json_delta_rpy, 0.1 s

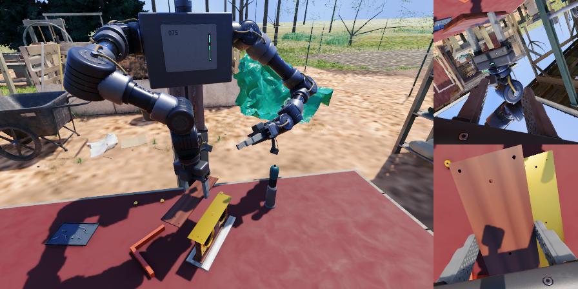R 478 -83 173, 3 9 -100, 72 69 8, 73. L 431 110 297, 35 -93 -8, 75 23 62, 44. Base. Camera 1040 -176 665, -84 26 -48, 30 95 -2

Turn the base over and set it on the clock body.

{"right": {"position": {"x": 0.1, "y": -0.8, "z": -2.0}, "rotation": {"roll": -0.2, "pitch": 0.2, "yaw": -0.1}, "grip": 0.57}, "left": {"position": {"x": 0.2, "y": -0.2, "z": -10.9}, "rotation": {"roll": 0.2, "pitch": -0.2, "yaw": 1.2}}}
